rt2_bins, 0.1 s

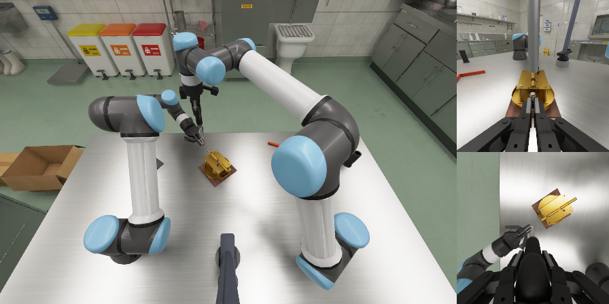R 521 124 336, 0 0 -100, -99 -11 0, 35. L 543 141 108, -76 -61 -21, -63 78 0, 3. Camera -86 -1 856, 60 -1 -80, -2 -100 0

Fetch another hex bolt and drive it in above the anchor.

0 129 128 123 128 128 128 180 128 128 128 128 128 128 248
